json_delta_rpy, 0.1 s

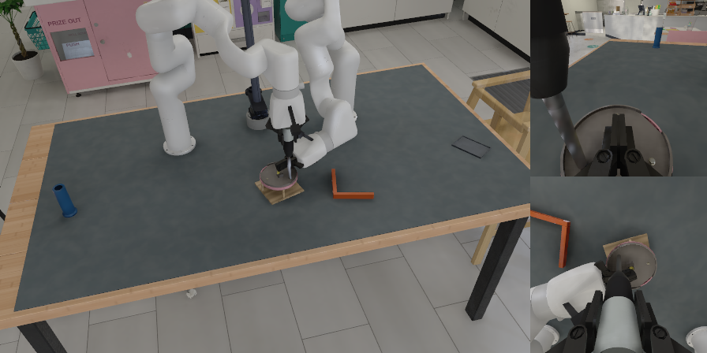R 430 16 237, 1 1 -100, 1 -100 -1, 34. L 394 4 94, 25 -95 -20, -97 -25 0, 0. Camera 1552 -257 1082, -74 13 -66, 22 97 -6

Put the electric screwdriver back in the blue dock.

{"right": {"position": {"x": 1.5, "y": 0.6, "z": 3.9}, "grip": 0.00}}
